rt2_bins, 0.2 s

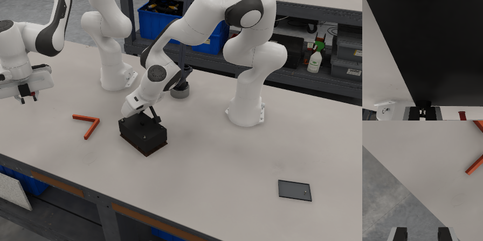R 615 -336 1018, 0 0 -100, -76 65 0, 33. L 326 -39 864, -22 -43 -87, 91 -42 -2, 6. Camera 1274 567 1697, -71 -31 -63, -41 91 1

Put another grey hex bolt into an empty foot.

0 128 128 128 128 128 128 151 128 128 128 128 128 128 188
